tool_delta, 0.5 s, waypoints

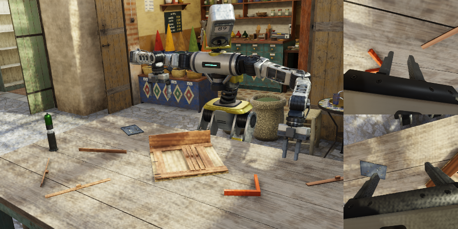R -92 456 1798, 1 100 0, 80 -1 -60, 110. L 430 580 1194, -17 96 -22, 78 -1 -63, 35. Base. Camera 677, -2 30 95, 100 6 0

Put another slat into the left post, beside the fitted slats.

R500500500 L562603497479493434503 B500500500
